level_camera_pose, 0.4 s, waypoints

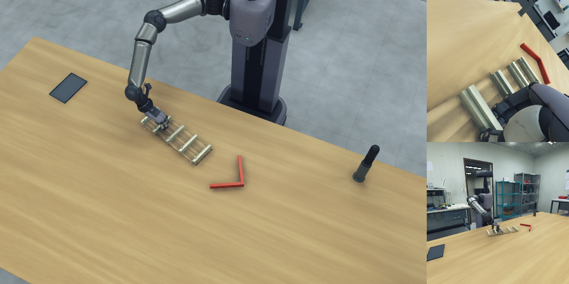R -230 1530 1045, 1 100 1, 87 0 -50, 10, tips 12 25 105, 17 49 106, 3 48 105, -11 45 102. Base. Camera 1552, -1 85 53, 100 1 0
R442882511501600501587500450010t500500500i500500500m500500500r500500500 B500500500

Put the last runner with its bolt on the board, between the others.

R442883511501600501587500450000t499512496i500493498m500498499r501498499
